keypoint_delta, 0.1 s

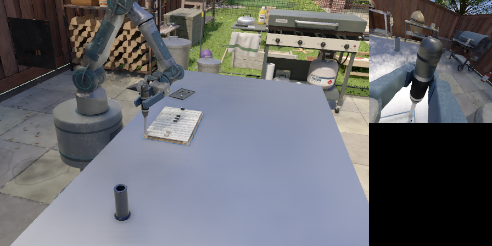R -171 499 1147, -55 26 -79, -82 1 57, 27. Base. Camera 668, 2 45 89, 100 -4 0

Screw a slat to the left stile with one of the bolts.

R500503500477500515521499485
